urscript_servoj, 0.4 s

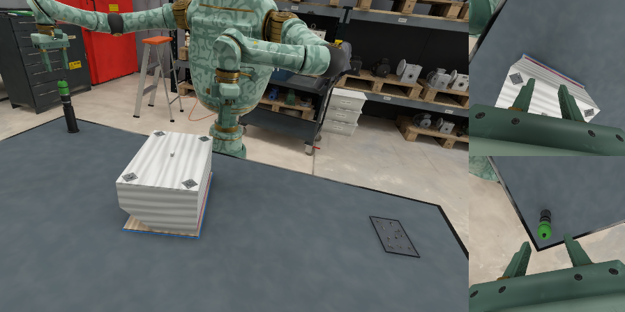R joints 69 55 -46 68 115 -131 -44, 521 -486 284, 0 0 -100, 99 11 0, 58. L joints 79 54 -77 110 120 -115 48, 442 260 262, 0 0 -100, 70 71 0, 42. Torso joints 384. Base. Camera 1065 654 574, -76 -42 -51, -53 84 10
servoj([1.2009, 0.9514, -0.8100, 1.1868, 2.0092, -2.2829, -0.7671]) # right
rq_move(120) # right
servoj([1.3844, 0.9454, -1.3362, 1.9208, 2.0873, -2.0012, 0.8318]) # left
rq_move(158) # left
set_torso([0.384])
set_base([0.000, 0.000, 0.0000])

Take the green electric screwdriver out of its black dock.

servoj([1.1552, 0.9779, -0.8286, 1.2012, 1.9706, -2.1898, -0.5624]) # right
set_base([0.000, 0.000, -0.0007])
